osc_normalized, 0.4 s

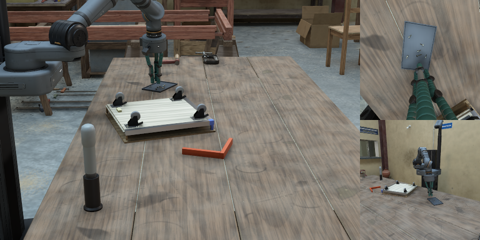R 503 397 50, 1 14 -99, 94 34 6, 15. Base. Camera 570 -1854 649, 2 94 -33, 100 -2 -1

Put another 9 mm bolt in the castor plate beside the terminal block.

[0.002, 0.012, -0.118, -0.010, 0.000, 0.001, 0.77, 0.000, 0.000, 0.000]
